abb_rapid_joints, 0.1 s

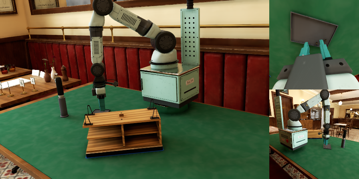R joints 37 50 -2 126 7 4 -10, 281 -265 45, -1 -2 -100, -59 -81 2, 36. Camera 1178 845 573, -69 -66 -30, -67 74 -8
MoveAbsJ [37.3,49.6,-2.3,126.3,6.9,3.6,-9.5], vmax, fine, tool0;
g_MoveTo 36.0;

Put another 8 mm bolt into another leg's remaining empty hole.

MoveAbsJ [41.1,50.3,-0.5,125.7,5.5,3.8,-11.3], vmax, fine, tool0;
